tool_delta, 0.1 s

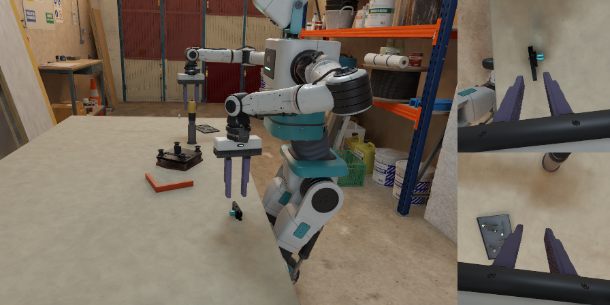R -180 345 1708, 0 100 0, -95 0 -30, 40. L 37 430 903, 1 100 0, -96 1 -27, 36. Base. Camera 491, 1 32 95, 100 -4 0

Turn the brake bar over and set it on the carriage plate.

L503500521500500501500 B500500500
